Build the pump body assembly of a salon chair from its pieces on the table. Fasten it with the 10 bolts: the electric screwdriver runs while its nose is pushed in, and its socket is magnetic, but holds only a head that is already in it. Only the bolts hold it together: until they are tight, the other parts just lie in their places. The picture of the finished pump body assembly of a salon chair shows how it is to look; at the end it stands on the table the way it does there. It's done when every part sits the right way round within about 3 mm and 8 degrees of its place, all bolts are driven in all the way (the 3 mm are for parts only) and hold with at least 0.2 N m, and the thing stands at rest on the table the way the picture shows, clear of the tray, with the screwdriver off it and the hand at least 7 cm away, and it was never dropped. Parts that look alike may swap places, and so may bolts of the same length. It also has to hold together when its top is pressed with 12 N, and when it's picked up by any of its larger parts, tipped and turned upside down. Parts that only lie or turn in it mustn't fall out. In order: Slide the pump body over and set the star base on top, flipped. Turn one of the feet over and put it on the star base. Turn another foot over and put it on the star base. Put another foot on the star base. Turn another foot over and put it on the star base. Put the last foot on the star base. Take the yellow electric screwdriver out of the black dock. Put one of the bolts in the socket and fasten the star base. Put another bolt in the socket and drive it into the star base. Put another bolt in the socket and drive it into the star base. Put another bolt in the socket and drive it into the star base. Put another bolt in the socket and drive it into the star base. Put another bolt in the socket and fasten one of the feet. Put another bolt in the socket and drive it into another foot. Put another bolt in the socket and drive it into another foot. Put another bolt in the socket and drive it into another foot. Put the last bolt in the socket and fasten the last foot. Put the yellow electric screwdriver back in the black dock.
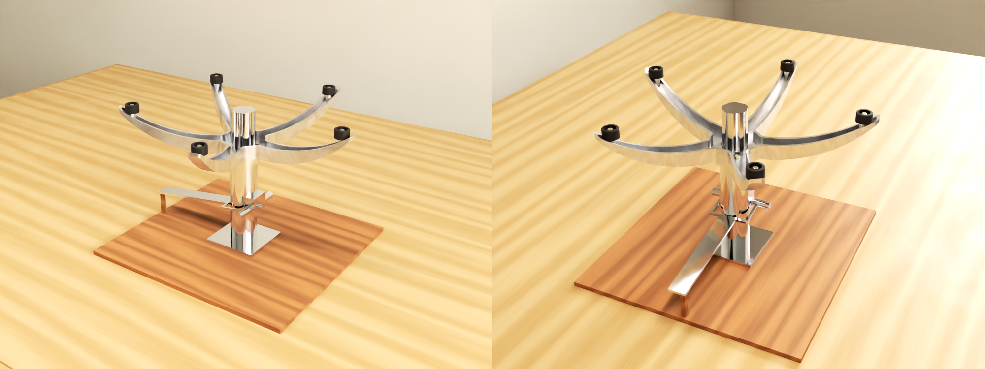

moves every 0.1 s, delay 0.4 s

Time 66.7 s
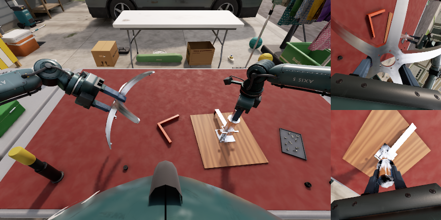C548 R577619344500600500551500586030e616539285 L466591335581559499559419501064e379549273 E500547

R481497473 L538468486501500484500
R482498474 L537466488501500484500
R485498477 L536470488500500484500
R487498480 L537471488501500484500
R490498484 L533475489501500486500
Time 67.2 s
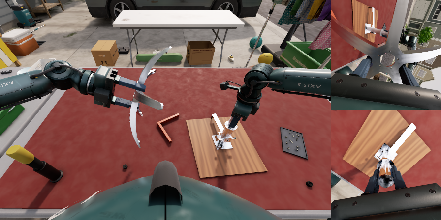C548 R569617333500600500551500586030e618538282 L487575328594533499533406500064e381551275 E500547

R492497487 L525479491501500489500
R495498491 L516485493500500492500
R497500494 L511490494500500494500
R498501497 L506494496500500496500
R498502497500500500526 L503497498
